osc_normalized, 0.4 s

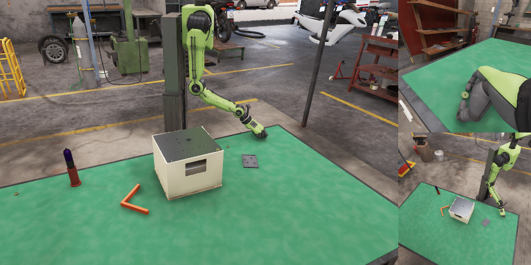R 471 -207 -3, 28 36 -89, 79 -61 0, 16, tips 17 25 106, 17 69 108, 7 43 74, -10 40 66. Base. Camera 338 -1704 846, -14 86 -49, 99 17 1

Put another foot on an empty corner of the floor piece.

[0.000, 0.000, 0.000, 0.008, -0.002, 0.002, 0.81, 0.001, 0.035, -0.014, 0.007, -0.039, -0.019, 0.000, 0.000, -0.019, 0.000, 0.000, -0.019, 0.000, 0.000, 0.000]
